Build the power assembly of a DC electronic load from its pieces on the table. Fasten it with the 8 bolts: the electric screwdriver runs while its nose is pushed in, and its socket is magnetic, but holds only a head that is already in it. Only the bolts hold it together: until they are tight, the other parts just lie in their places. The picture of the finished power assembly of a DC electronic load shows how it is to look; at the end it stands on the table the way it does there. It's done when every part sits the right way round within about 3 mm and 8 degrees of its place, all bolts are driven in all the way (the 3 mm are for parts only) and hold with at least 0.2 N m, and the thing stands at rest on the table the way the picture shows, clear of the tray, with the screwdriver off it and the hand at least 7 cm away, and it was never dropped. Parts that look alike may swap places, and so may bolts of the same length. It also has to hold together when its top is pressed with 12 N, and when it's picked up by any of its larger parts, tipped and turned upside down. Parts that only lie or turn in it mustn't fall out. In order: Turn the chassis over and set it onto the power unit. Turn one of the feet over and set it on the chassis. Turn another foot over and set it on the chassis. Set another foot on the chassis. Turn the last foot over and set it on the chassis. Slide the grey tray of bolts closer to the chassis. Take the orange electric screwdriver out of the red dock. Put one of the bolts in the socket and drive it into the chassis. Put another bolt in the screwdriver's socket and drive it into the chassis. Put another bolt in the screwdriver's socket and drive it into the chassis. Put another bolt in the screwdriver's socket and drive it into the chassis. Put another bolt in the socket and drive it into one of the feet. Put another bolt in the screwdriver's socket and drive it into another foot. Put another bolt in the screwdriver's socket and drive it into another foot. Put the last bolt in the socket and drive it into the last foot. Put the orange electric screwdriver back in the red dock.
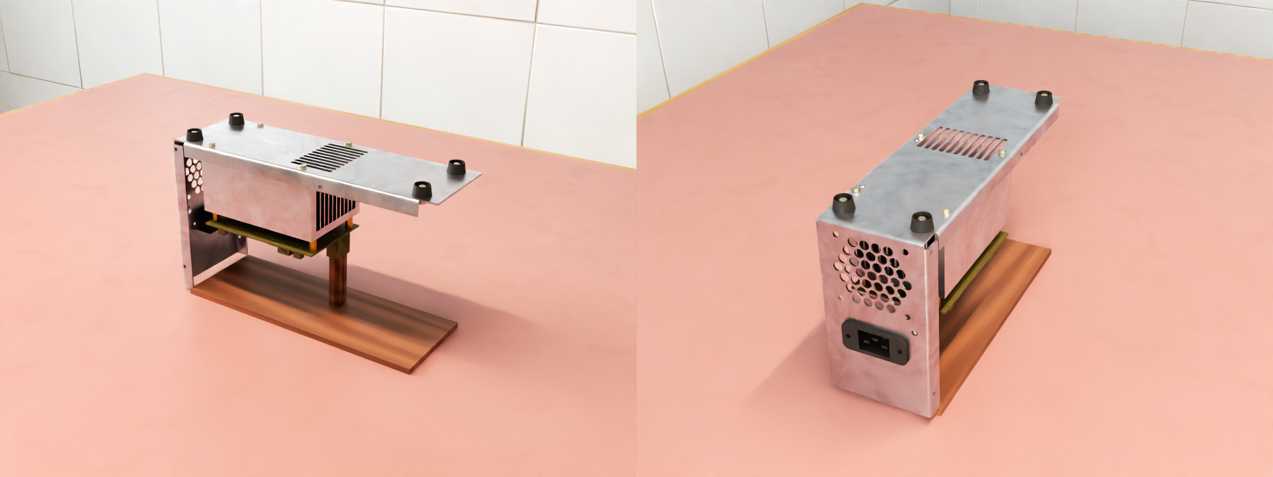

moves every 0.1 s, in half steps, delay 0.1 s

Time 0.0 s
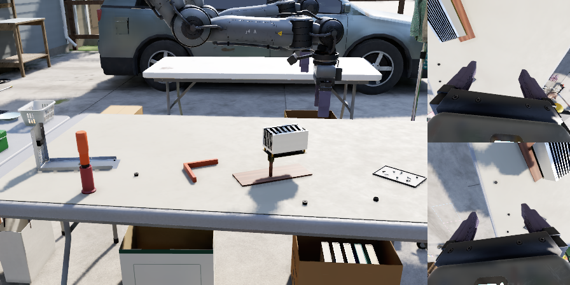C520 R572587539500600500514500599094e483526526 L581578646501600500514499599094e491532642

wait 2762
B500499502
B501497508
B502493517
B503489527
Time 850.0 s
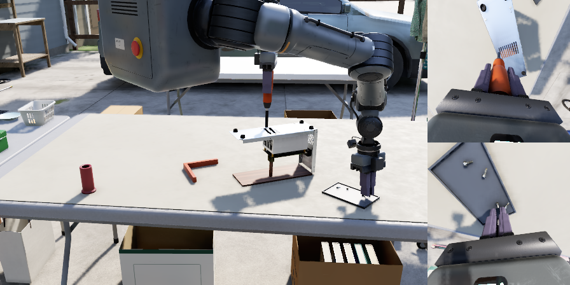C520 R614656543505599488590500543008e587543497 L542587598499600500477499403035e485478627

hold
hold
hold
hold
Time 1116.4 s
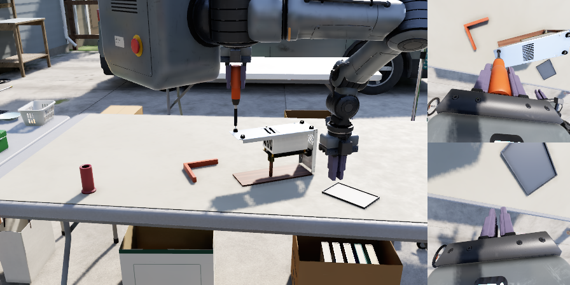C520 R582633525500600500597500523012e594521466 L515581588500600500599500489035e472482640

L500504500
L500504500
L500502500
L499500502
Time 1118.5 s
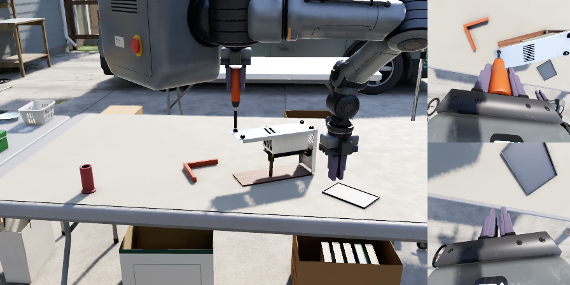C520 R582633525500600500597500523012e594521466 L515582588500600500599500489035e473483640

L501504498
L501504498
hold
L502500499
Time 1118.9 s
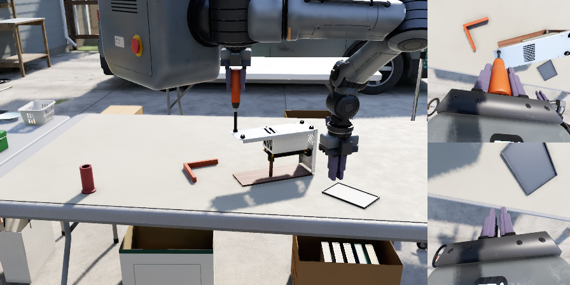C520 R582633525500600500597500523012e594521466 L515583588500600500599500489035e473484640

hold
L502500501
L501500504
L498500506
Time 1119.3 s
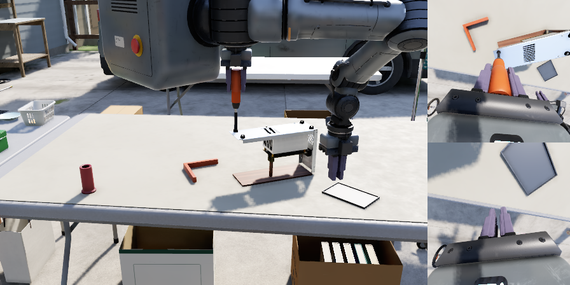C520 R582633525500600500597500523012e594521466 L515584588499600500599500488035e473484640

L497500503
L496500501
L496500499
L499500498
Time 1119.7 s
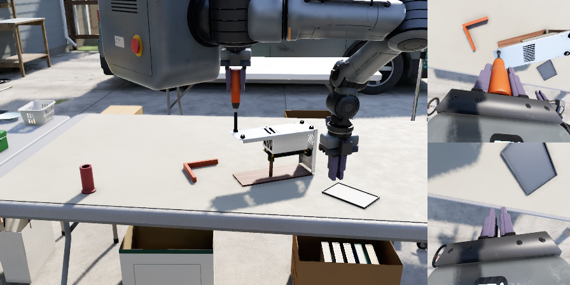C520 R582633525500600500597500523012e594521466 L515583588500600499599499489035e472484641

hold
L500500500
L499502502
hold
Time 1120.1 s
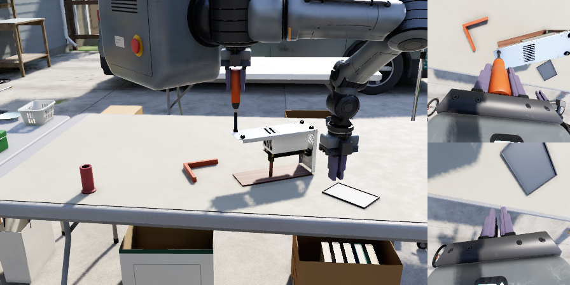C520 R582633525500600500597500523012e594521466 L515584588500600500599500489035e473484640

hold
hold
L500502500500500500500
hold
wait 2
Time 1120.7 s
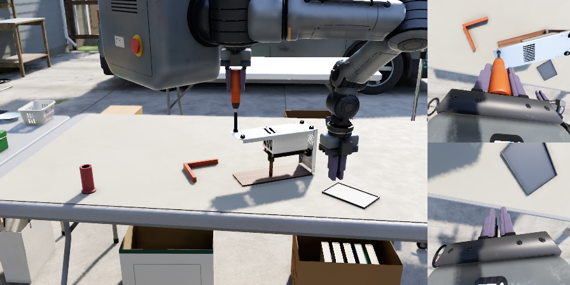C520 R582633525500600500597500523012e594521466 L515584588500600499599500489035e473484640

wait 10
L500504500
L500508500
L500508500
L500508500
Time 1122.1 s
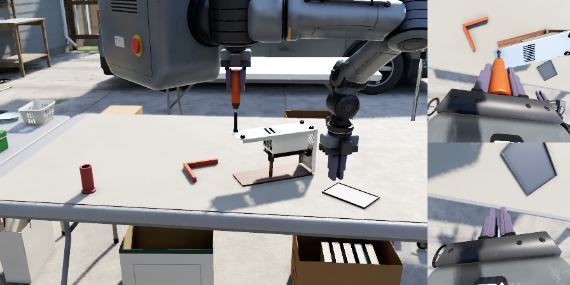C520 R582633525500600500597500523012e594521466 L515584588500600499599500489035e473485641

L500510500
hold
hold
hold
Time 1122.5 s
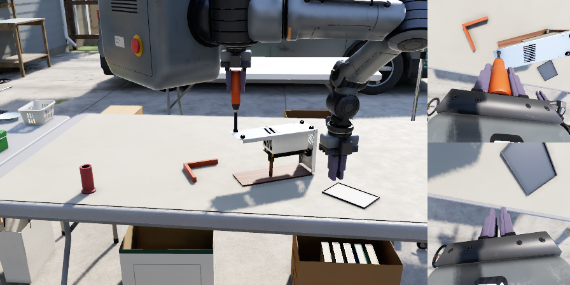C520 R582633525500600500597500523012e594521466 L515585588500600499599500488035e473485641

hold
hold
L500508500
hold
